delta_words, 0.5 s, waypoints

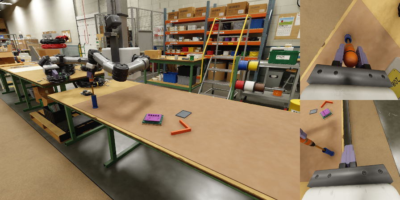R -698 231 1196, 69 50 -53, -62 0 -79, 0. L -484 258 1299, -33 94 5, 16 0 99, 31. Base. Camera 537, -1 35 94, 100 2 0

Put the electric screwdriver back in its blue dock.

R right 0 open 1 L down 76 close 31 B500500500
